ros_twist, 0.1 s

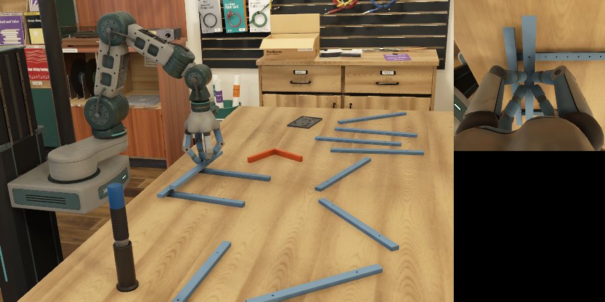R 422 179 827, 0 1 -100, 60 -80 -1, 22, tips 0 -21 156, 20 0 155, 0 20 156, -21 0 156. Base. Camera 1007 -1332 1400, -30 90 -32, 95 30 -5

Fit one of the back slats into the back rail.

twist: {linear: {x: -0.001, y: -0.021, z: -0.027}, angular: {x: -0.03, y: 0.01, z: 0.01}}
gripper: {position: 0.007}
thumb: {thumb_x: 0.000, thumb_y: 0.000, thumb_z: 0.000}
index: {index_x: 0.000, index_y: 0.000, index_z: 0.000}
middle: {middle_x: 0.000, middle_y: 0.000, middle_z: 0.000}
ring: {ring_x: 0.000, ring_y: 0.000, ring_z: 0.000}
cmd_vel: {linear: {x: 0.000, y: 0.000}, angular: {z: 0.00}}
